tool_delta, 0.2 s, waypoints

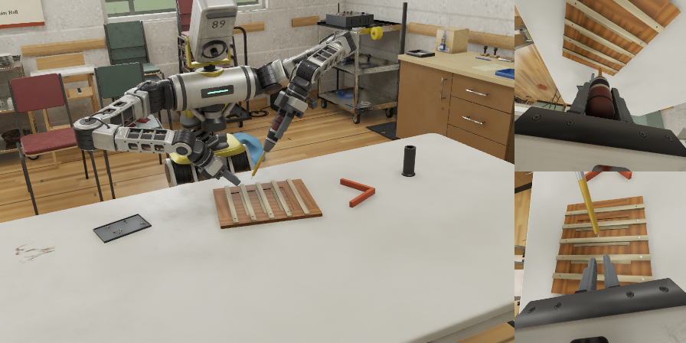R -101 632 1414, 64 72 27, 37 1 -93, 13. L 32 501 1465, -51 83 -22, 39 0 -92, 36. Base. Camera 734, -2 39 92, 100 5 0

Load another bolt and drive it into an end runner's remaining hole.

R463493468500490511500 L505522495502511535464 B500500500
